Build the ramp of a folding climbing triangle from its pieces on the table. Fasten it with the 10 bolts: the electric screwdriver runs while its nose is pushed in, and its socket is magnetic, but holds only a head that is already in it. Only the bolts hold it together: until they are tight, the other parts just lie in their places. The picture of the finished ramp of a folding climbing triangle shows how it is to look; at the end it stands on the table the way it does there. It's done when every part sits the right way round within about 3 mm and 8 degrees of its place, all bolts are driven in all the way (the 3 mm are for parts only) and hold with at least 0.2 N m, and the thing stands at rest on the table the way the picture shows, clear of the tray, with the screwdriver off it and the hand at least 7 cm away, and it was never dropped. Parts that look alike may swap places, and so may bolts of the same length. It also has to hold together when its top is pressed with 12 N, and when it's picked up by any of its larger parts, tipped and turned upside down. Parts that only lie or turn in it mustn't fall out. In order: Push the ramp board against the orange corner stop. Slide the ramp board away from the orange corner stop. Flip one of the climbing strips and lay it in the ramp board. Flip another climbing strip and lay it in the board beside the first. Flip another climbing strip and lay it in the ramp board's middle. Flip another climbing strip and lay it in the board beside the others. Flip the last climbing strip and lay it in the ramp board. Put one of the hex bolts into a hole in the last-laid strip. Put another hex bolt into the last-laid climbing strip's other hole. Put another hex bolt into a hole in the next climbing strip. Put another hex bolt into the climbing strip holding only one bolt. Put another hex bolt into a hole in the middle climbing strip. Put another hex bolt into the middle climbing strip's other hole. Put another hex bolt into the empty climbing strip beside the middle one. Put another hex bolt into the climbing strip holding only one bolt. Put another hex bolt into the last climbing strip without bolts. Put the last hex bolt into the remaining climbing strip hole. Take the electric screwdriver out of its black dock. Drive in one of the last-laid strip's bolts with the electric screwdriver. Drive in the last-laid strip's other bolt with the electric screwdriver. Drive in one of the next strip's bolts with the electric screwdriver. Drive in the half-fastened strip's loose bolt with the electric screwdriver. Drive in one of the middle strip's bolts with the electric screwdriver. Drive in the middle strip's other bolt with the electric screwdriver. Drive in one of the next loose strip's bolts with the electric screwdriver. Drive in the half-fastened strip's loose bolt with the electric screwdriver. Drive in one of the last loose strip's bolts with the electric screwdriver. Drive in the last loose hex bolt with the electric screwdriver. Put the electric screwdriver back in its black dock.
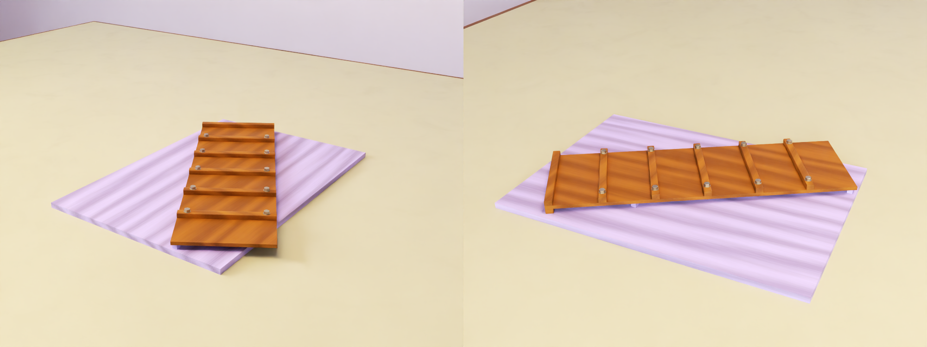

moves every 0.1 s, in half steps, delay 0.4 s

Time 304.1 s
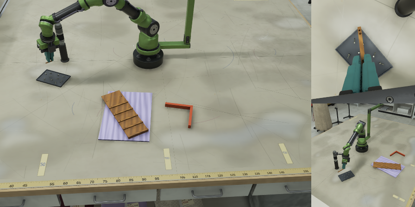C544 R377746582486599509578505562007e457662590

R564498413461502468500e496506495
R564502413463502469500
R566508414463502469500
R563514417463502469500e486514495
R559518419463502469500e486524479
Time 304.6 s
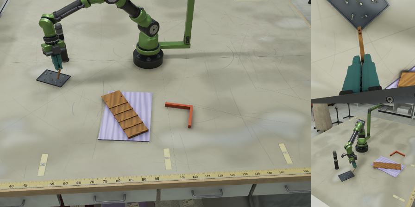C544 R395743559513596474581505559007e458660593

R553522427465500471500
R542526444468500473500
R523528473471502478500e469534494
R504526501478502483500e472536491
R483524529e476532492
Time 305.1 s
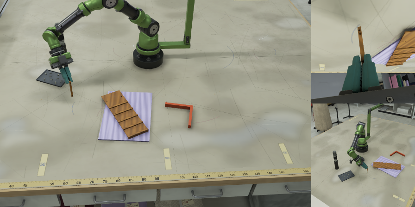C544 R411746536537574444582502557007e455664589

R466524547502500501500
R463524552519500512500
R466528552533500523500e515492487
R469530544544500531500
R471530541550500536500
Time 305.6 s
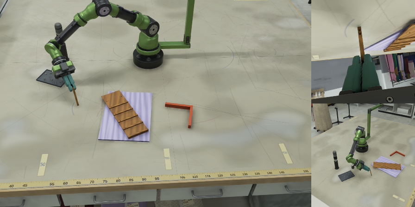C544 R413752534546556431583500556007e448673587

R473530535554500538500
R477532530554500538500
R481536525553500536500
R484540521549500532500
R489538514539500528500
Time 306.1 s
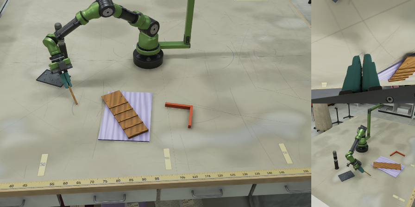C544 R405760547530585457583500556007e452671583

R493532510531500521500
R498522506521500516500
R499512502511500508515
R500506500505500504506
R500502500
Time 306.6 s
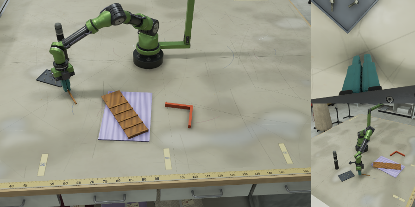C544 R400769552502600497583500556007e465674569

hold
hold
hold
R501500498498500499513
R506500492497500498500
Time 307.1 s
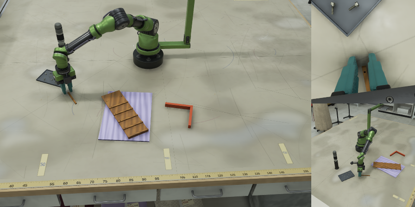C544 R400772553497600505583500556022e469677565

R512498484497500498500
R521498469495500496500
R529498459495500496500
R530502457497500498500
R524504463497500498500
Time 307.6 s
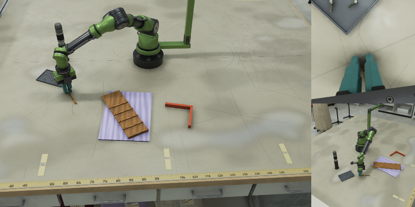C544 R401772552498600503583500556018e469677565

R515506477
R508504489
hold
hold
hold
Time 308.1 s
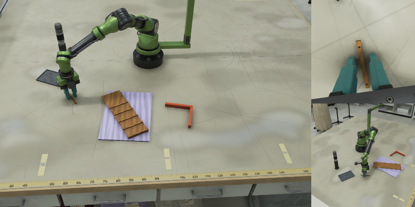C544 R407772542500600500583500556025e472676564

hold
hold
hold
hold
hold
hold
R501502498500500500474
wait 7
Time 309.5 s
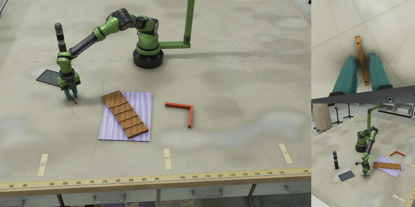C544 R408772541500600500583500556025e472677563

R500500500
R500494500
R504484501500496500500
R514472501500486500500
R534464498500472500500e530466513
R556460495500454500500
R578460494500436500500
